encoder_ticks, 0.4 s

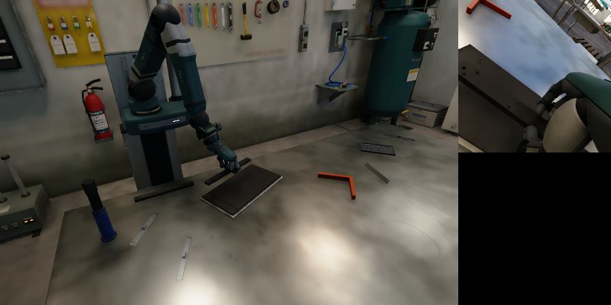R joints -27 36 133 -26 9, 452 223 75, -3 9 -100, 94 34 0, 8, tips 18 31 106, 18 63 108, 6 45 63. Torso joints 645. Base. Camera 1213 -105 600, -81 35 -47, 42 90 -5
1739,2455,3564,1748,2151,8,18,31,106,18,63,108,6,45,63,645,0,0,2048

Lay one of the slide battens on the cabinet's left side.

1724,2538,3431,1792,2156,0,18,36,104,19,58,105,6,45,63,645,0,0,2048
